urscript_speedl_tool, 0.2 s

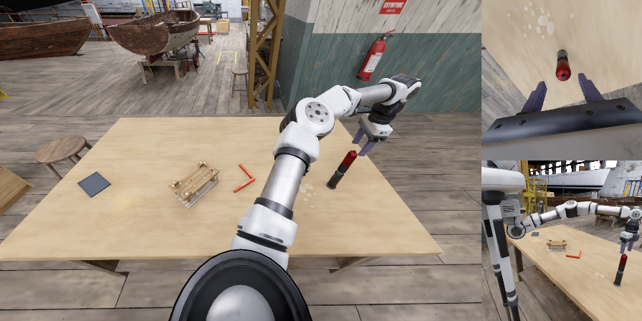R 462 414 473, 0 100 0, 15 0 99, 62. Base. Head 0 46. Camera 681, 0 72 69, 100 0 0

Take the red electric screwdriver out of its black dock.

speedl(in_tool([0.001, 0.005, 0.035, 0.00, 0.00, 0.00]), a=5)
rq_move(133)
set_base([0.000, 0.000, 0.00])
set_head([0.00, 0.00])
